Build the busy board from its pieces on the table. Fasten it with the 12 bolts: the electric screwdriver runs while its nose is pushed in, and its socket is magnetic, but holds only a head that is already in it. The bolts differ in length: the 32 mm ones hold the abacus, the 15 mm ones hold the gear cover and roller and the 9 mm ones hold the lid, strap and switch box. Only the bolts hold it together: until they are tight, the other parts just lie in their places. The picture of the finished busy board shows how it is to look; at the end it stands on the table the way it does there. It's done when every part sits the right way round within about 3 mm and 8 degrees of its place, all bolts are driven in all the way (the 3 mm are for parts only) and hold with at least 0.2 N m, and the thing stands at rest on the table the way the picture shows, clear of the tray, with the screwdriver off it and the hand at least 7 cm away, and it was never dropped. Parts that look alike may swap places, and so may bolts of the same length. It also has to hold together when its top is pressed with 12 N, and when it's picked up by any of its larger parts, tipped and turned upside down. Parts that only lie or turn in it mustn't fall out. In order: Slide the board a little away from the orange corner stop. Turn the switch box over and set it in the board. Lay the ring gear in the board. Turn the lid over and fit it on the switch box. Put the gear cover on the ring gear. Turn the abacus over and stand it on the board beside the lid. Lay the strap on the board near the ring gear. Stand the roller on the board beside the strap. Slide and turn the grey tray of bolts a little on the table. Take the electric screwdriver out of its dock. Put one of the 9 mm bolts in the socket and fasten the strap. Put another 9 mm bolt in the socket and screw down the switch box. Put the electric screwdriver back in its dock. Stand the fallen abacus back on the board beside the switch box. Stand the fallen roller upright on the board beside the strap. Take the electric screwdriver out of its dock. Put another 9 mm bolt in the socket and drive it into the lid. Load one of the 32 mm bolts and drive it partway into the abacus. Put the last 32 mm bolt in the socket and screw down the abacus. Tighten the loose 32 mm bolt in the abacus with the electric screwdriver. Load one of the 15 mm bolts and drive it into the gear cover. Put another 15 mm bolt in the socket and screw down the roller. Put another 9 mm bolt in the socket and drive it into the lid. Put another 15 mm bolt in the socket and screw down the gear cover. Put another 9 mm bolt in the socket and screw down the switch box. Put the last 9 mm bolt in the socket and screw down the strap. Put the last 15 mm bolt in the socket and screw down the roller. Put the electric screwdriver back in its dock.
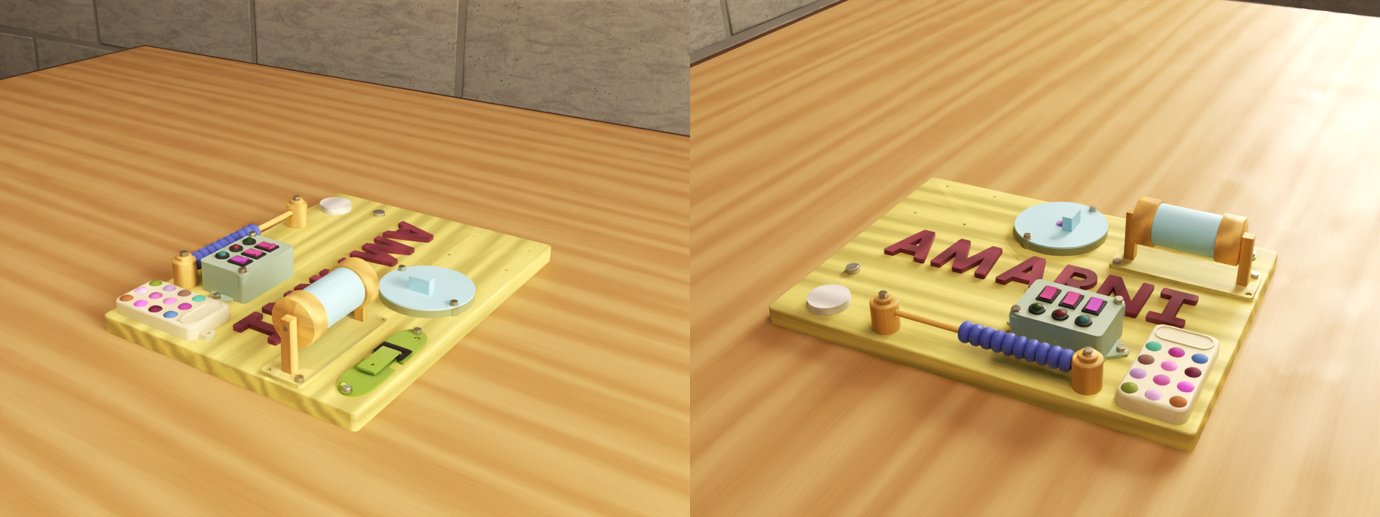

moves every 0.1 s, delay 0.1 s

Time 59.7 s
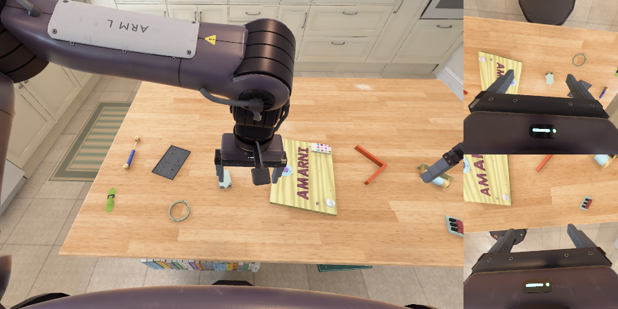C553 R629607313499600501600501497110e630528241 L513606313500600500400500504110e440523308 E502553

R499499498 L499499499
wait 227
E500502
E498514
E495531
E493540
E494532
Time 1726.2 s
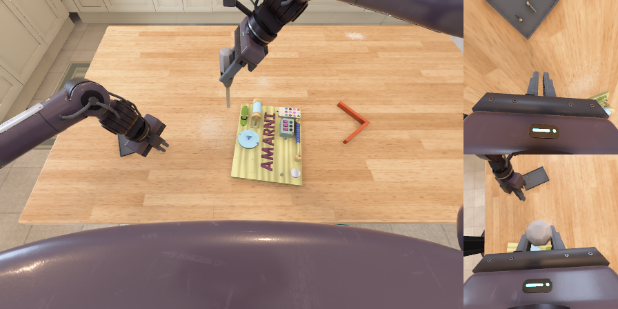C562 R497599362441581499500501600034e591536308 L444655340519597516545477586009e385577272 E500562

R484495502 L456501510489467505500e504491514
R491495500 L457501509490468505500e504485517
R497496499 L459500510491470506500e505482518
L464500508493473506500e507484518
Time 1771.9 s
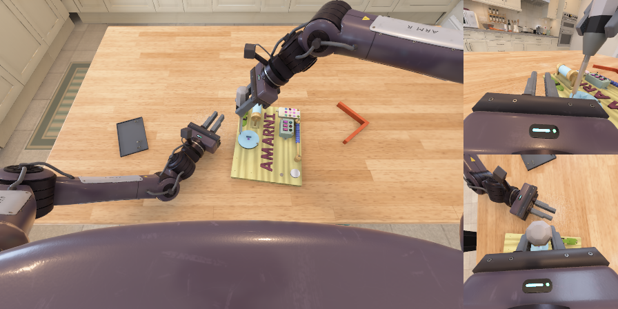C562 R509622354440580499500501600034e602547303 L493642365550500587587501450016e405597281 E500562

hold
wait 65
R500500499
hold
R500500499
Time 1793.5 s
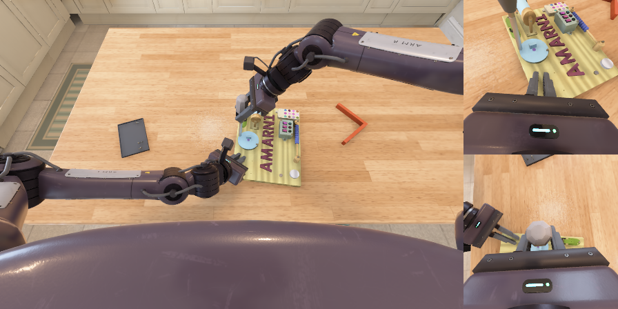C562 R509629354440580499500501600034e601552304 L512656332543565562581501442009e403592284 E500562

hold
hold
hold
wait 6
R502504498 L500501499
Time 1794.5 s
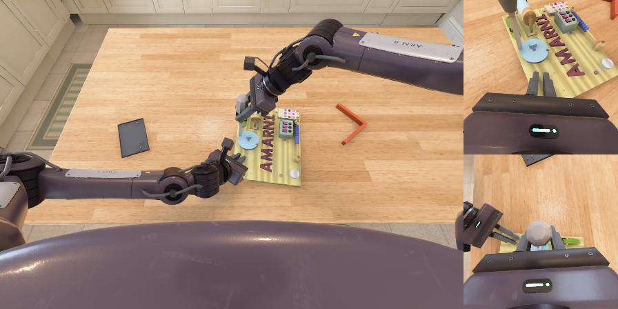C562 R509629354440580499500501600034e601552304 L512656332543565562581501442009e403592284 E500562

L500502500
R501503498 L500503500
R501502498 L500504500
R501501498 L499504499
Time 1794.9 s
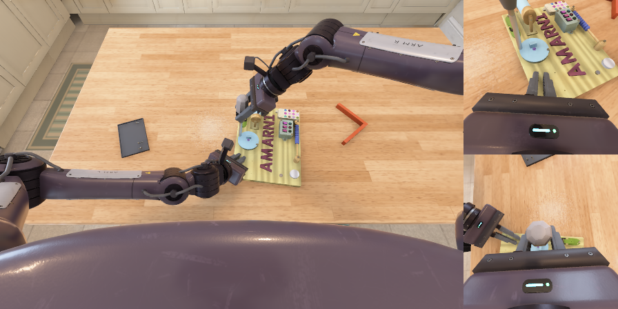C562 R509629354440580499500501600034e601552304 L512657333543565562581501442009e404592284 E500562

R501500498 L499503499
R501500498 L499503499
R501500498 L500503499
R500499499 L500503499
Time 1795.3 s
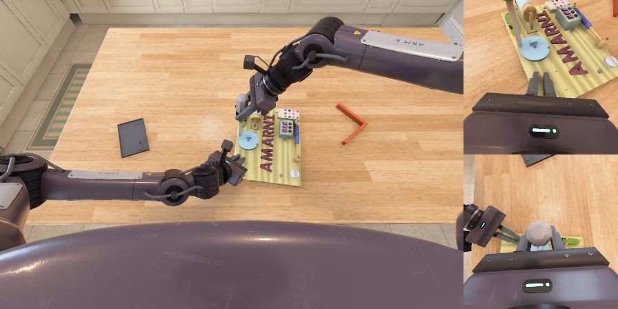C562 R509628354440580500500501600034e602551303 L511658333544565562581501442009e404593284 E500562

R500499499 L499504498500499500500
hold
R501497499 L499505498
R501496499
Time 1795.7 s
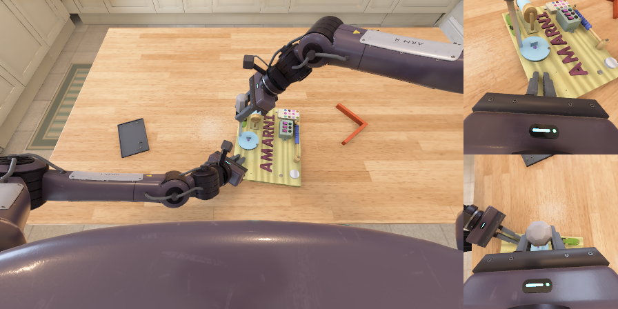C562 R508628354441580499500501600034e601551304 L512658333544564563582501443009e404593284 E500562

R500492499
R500487499
R500485499
R500489499
